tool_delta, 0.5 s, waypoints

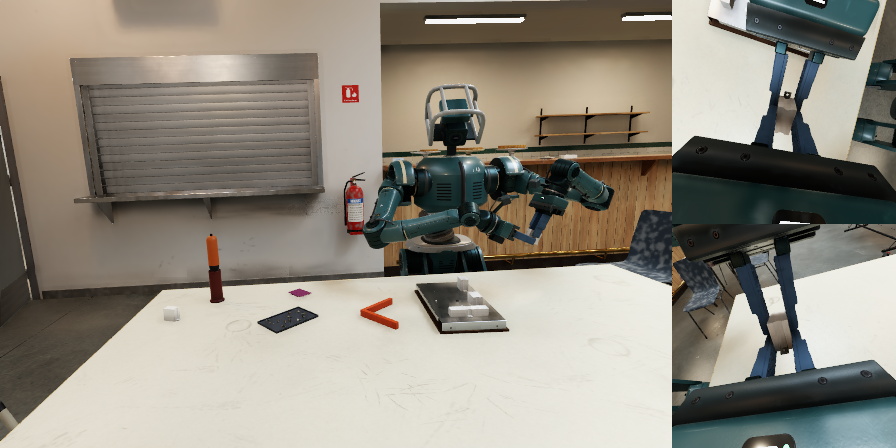R 585 284 1182, 90 42 7, 8 0 -100, 22. L 604 263 1183, -42 91 -3, -8 0 100, 21. Base. Camera 467, -1 18 98, 100 4 0

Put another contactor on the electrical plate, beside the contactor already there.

R500500500500500500515 L500499500500500500490
